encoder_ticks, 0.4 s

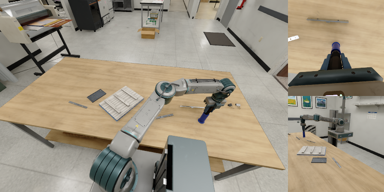R joints 108 82 -81 58 78 87 91, -417 -472 138, 1 0 -100, -97 -23 -1, 31. Torso joints 535. Base. Head -80 47. Camera -63 71 786, 12 -67 -73, -98 -17 0
3276,2976,1132,2713,2934,3034,3085,31,535,0,0,2048,1138,2580

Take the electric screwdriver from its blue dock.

3275,2976,1132,2714,2934,3031,3084,19,534,0,0,2048,1139,2580
